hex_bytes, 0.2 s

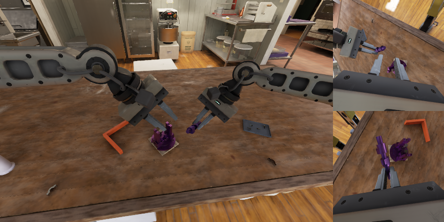R 111 338 328, -50 86 -6, -66 -34 67, 10. L 2 260 262, 60 79 8, -72 58 -38, 32. Base. Camera 477, 0 65 76, 100 0 0

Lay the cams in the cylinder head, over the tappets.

8D48967CE75B89953CFF08A37748068DE80BA38B48800800800
